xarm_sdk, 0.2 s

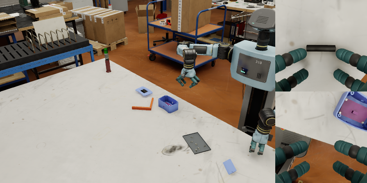R 431 -233 165, 0 1 -100, 34 -94 -1, 35, tips 19 -26 110, 19 26 110, -19 26 110, -19 -25 110. L 466 264 4, 4 -8 -100, -91 -42 0, 40, tips 19 28 112, 19 -28 112, -19 -28 112, -19 27 112. Base. Camera 1459 639 929, -51 -70 -51, -79 61 -6
right.set_servo_cartesian([431.4, -232.8, 165.4, -179.7, -0.2, 19.9])
right.set_gripper_position(268)
right.move_thumb(18.5, -25.7, 110.1)
right.move_index(18.6, 25.8, 110.1)
right.move_middle(-18.6, 25.8, 110.1)
right.move_ring(-18.6, -25.4, 109.7)
left.set_servo_cartesian([465.9, 264.4, 4.2, -180.0, -5.1, -65.5])
left.set_gripper_position(301)
left.move_thumb(18.6, 28.0, 112.2)
left.move_index(18.6, -27.7, 112.1)
left.move_middle(-18.6, -27.6, 111.9)
left.move_ring(-18.6, 27.4, 111.7)
base.move(0.0, 0.0, 0.0)

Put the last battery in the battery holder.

right.set_servo_cartesian([431.5, -232.7, 165.3, -179.6, -0.1, 19.9])
right.set_gripper_position(269)
right.move_thumb(18.5, -26.0, 110.6)
right.move_index(18.6, 26.2, 110.2)
right.move_middle(-18.6, 25.8, 109.3)
right.move_ring(-18.6, -25.7, 109.8)
left.set_servo_cartesian([466.3, 263.6, 0.6, -180.0, -5.1, -65.5])
left.set_gripper_position(299)
left.move_thumb(18.6, 28.2, 112.0)
left.move_index(18.6, -28.0, 112.2)
left.move_middle(-18.6, -27.9, 112.0)
left.move_ring(-18.6, 27.8, 111.8)
base.move(-0.1, 0.1, 0.0)
